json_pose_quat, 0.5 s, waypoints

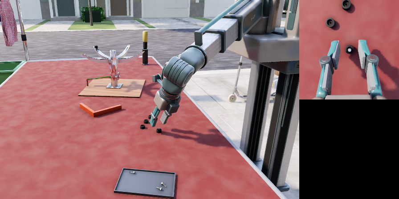R 582 338 45, 15 -44 -89, -95 -31 -1, 32. Base. Camera 783 1169 456, -19 -91 -36, -98 20 0
{"arm": {"position": [0.582, 0.338, 0.045], "rotation": [0.135, 0.787, -0.570, 0.195], "gripper": 0.032}, "base": [0.000, 0.000, 0.000]}

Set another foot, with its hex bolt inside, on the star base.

{"arm": {"position": [0.582, 0.338, 0.020], "rotation": [0.131, 0.786, -0.574, 0.189]}}
